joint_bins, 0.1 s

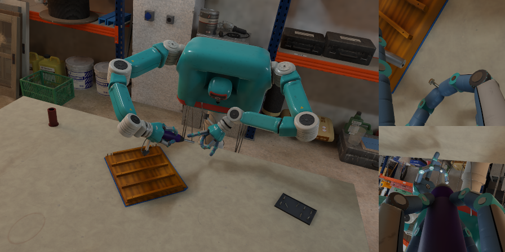R joints 78 46 -85 68 -26 89 6, 433 -145 180, -63 62 -48, -78 -50 38, 29, tips 0 -21 123, 21 0 123, 0 22 122, -21 0 122. L joints 69 35 -88 128 -149 55 -35, 320 -28 85, 26 -60 -76, -91 -41 0, 0, tips 0 5 110, 85 0 118, 0 -6 111, -76 0 122. Torso joints 422. Base. Camera 1486 69 915, -84 -12 -53, -21 97 12

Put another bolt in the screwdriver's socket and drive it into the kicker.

128 129 128 131 127 126 128 29 128 128 128 128 128 127 128 128 127 128 128 127 128 128 128 128 128 128 128 0 128 128 128 128 128 128 128 128 128 128 128 128 128 128 128 128
